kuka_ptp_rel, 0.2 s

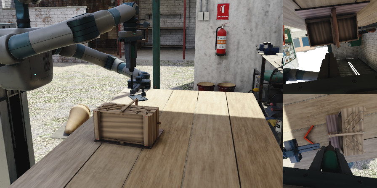R joints 103 7 -82 84 -78 100 -80, 585 62 1093, 0 0 -100, -35 -94 0, 32. L joints 51 55 -68 96 -21 52 -98, 570 135 937, 0 -100 -7, 100 0 0, 2. Torso joints 668. Base. Camera 962 -1292 1329, -23 94 -26, 97 23 -2

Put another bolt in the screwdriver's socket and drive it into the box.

R: PTP_REL {A1 0.13, A2 -3.86, A3 -0.02, A4 -2.61, A5 -0.18, A6 -0.36, A7 1.21}
R: GRIP(22.5)
L: PTP_REL {A1 0.04, A2 -0.02, A3 -0.03, A4 0.03, A5 -0.04, A6 -0.06, A7 0.05}
L: GRIP(0.2)
